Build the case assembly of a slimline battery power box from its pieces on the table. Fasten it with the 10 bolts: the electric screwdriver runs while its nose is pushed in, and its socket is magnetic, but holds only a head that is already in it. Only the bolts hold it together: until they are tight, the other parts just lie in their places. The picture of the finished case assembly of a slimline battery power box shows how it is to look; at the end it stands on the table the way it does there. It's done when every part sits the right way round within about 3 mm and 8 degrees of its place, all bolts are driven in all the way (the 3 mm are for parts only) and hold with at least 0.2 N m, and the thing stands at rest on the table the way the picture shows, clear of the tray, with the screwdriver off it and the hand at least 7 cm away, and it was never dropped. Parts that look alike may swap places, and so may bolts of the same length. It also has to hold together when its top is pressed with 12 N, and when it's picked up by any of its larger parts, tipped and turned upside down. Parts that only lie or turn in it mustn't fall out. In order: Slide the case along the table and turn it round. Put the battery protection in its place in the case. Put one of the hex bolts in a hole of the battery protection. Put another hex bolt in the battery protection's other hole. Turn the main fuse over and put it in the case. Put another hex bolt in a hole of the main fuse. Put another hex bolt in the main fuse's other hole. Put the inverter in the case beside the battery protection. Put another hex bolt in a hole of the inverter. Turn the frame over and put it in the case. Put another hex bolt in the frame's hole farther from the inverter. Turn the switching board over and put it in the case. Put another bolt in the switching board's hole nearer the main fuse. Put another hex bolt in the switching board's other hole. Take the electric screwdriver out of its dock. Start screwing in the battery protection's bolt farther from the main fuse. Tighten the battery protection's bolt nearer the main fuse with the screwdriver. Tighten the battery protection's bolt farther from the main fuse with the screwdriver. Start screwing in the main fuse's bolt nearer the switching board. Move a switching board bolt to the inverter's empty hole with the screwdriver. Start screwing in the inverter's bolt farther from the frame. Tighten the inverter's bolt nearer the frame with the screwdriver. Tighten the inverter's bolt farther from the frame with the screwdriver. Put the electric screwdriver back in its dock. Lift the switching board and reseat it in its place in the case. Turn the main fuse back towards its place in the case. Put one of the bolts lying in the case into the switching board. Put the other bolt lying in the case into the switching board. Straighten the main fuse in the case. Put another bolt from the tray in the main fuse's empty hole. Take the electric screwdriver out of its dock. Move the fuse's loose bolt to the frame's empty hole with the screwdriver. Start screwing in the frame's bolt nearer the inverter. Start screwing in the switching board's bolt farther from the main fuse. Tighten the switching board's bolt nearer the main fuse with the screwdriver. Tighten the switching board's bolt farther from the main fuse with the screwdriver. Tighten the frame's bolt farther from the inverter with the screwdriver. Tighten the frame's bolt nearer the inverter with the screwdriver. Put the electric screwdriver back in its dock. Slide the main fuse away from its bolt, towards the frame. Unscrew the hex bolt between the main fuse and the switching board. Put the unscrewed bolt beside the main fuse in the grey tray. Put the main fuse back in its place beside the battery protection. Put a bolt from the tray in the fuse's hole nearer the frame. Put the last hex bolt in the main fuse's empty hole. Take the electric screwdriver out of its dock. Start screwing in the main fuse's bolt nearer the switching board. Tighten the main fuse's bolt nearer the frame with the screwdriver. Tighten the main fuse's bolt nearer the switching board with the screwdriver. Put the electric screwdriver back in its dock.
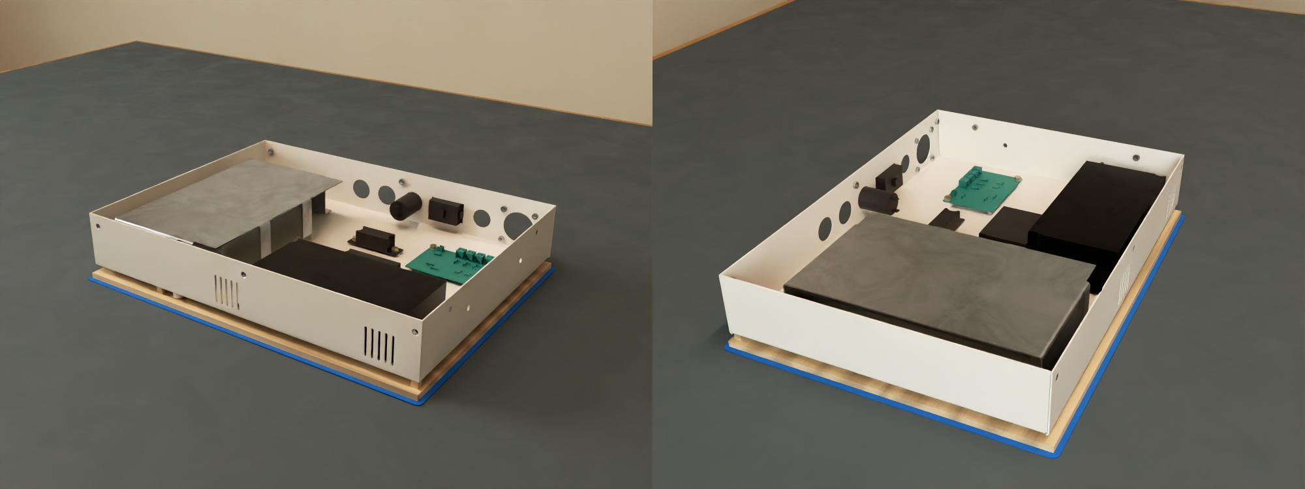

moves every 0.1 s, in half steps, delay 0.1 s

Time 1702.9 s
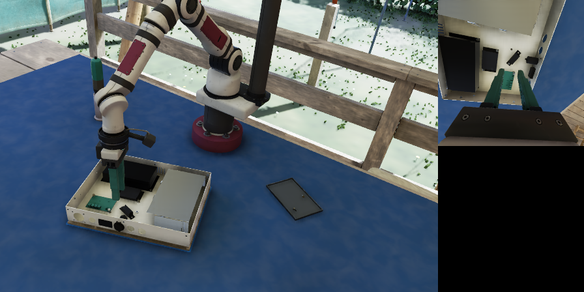C536 R455678436503600492487492401030

R510506493506538499500
R512508494506536499500
R511508495504534501500
R511506495504532501500
R508508496504526501500
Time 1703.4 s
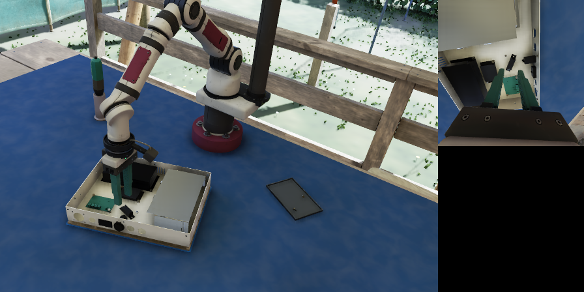C536 R458680434501600497454498411030

R505510496502518501500
R504516498502510501500
R503518500500504500500
R500512500
hold
